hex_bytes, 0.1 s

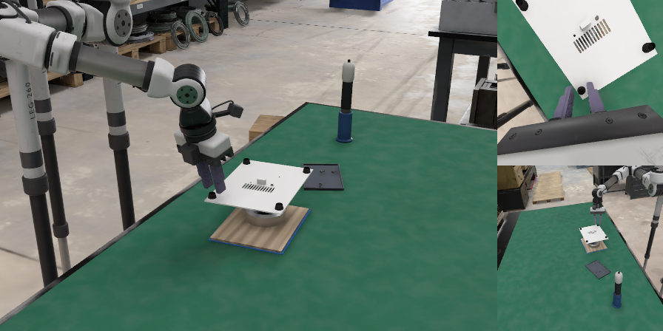R -75 544 1148, 17 97 18, 73 0 -68, 26. Base. Camera 670, 0 40 92, 100 1 0

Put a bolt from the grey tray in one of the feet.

8AB80B7B08107E67D4C44800800800
